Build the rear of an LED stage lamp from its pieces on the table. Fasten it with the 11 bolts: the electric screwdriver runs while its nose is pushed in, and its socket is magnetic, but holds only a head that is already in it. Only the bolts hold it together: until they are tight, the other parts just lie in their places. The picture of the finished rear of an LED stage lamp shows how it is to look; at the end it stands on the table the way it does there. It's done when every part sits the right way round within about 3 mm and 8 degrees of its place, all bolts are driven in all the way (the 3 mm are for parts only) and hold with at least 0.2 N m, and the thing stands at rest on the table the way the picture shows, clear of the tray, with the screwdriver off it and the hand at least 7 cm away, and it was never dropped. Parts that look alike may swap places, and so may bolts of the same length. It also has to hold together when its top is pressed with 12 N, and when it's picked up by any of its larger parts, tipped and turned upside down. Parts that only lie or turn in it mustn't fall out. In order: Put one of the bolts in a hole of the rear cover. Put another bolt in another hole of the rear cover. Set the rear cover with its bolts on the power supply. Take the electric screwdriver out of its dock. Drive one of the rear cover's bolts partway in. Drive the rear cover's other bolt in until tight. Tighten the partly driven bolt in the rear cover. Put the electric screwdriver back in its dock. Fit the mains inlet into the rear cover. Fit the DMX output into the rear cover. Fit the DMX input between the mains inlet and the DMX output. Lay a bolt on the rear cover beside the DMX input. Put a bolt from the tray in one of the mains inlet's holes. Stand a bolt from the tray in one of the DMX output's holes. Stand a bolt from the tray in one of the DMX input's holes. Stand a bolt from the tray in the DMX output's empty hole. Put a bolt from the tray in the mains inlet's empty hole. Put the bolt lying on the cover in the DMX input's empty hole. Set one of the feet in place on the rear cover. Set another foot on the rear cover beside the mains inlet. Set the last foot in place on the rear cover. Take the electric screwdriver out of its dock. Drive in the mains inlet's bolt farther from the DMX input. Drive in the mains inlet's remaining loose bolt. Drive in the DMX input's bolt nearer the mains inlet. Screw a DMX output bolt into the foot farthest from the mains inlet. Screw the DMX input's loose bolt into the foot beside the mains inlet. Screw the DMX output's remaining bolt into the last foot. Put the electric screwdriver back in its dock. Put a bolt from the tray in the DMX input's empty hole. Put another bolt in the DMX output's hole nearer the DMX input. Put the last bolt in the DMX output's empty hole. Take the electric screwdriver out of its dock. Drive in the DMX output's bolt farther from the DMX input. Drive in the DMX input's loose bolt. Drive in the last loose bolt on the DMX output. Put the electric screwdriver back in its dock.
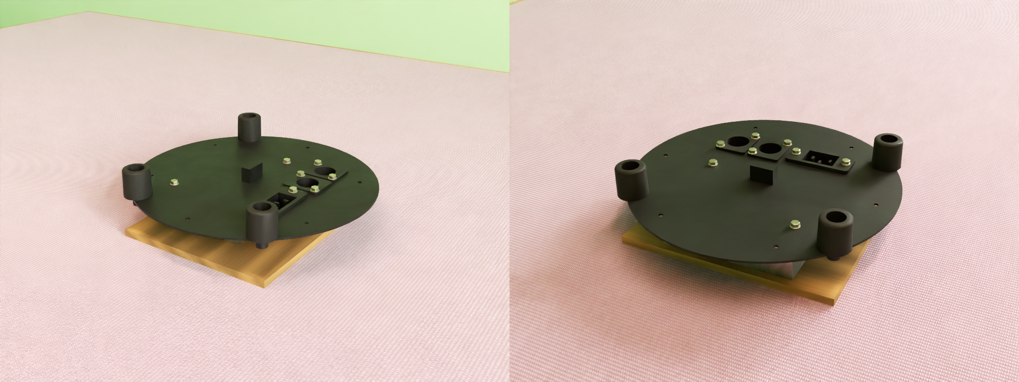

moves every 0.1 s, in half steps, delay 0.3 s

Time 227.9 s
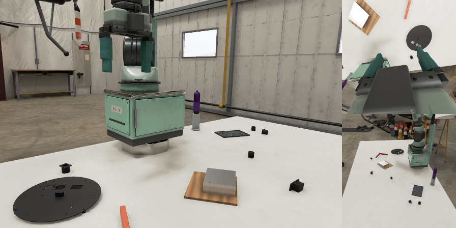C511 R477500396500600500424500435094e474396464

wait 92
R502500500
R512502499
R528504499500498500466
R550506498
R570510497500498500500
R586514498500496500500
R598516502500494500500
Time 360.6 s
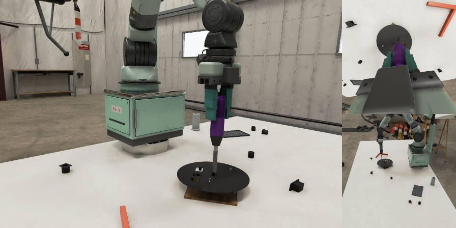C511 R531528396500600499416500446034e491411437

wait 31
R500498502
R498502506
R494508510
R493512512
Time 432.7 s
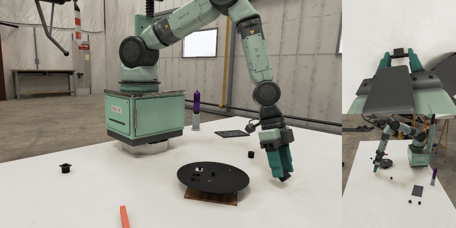C511 R583571414514598483424499435049e542442446

R483502513529500525500
R483504513531500525500
R483504513531500525500
R483504515529500527500
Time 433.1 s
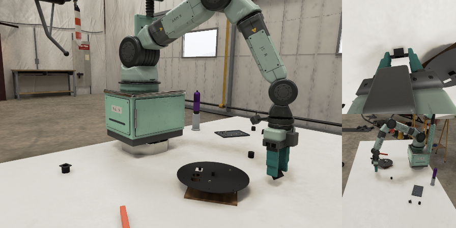C511 R579571417495600505424499435049e537447435

R483506515529500527500
R485508513529500525500
R484508511527502523500
R486510511523500519500
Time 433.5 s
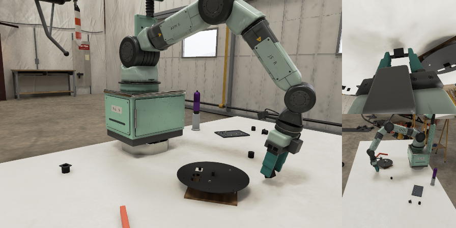C511 R576572420479595524424499435049e537459429

R488514509519500515500
R492514506513500511500
R496512502
R498508500
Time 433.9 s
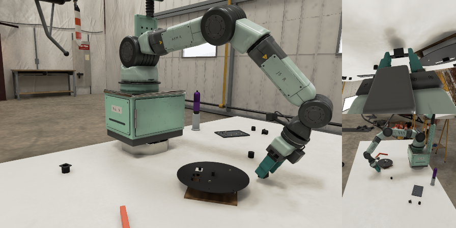C511 R573573422465584541424499435049e539472427

R498504500500500500500
hold
hold
hold
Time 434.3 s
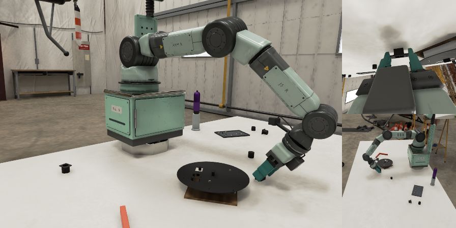C511 R572576422462581544424499435049e539476427

hold
hold
R500502500
R500504500
R500506500
R500500500
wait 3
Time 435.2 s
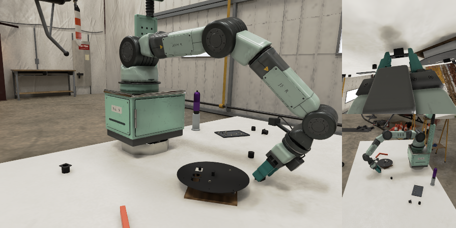C511 R572576422461581545424499435049e539476427

hold
hold
hold
R500500500500500500514
R500500500500500500513
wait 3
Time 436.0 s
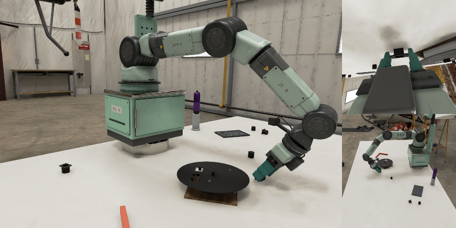C511 R572576422461581544424499435053e539476427

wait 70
R500498500
R500492500
R500482500
R500472500500498500500
R500468500498494498472
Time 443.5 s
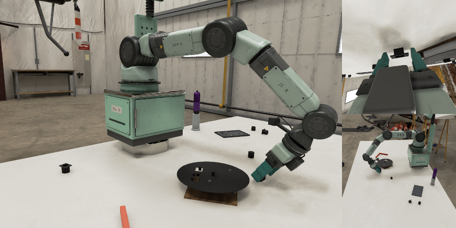C511 R572575422461581544424499435062e539475427

R500468500496488496500
R500476500496482494500
R500486500494474494500
R500494502492468492500
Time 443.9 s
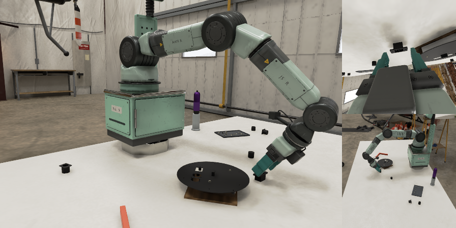C511 R572569422461582542426499433062e539468428

R500498502491466488500
R500498500491466488500
R500498500493466488500
R500500500493466488500
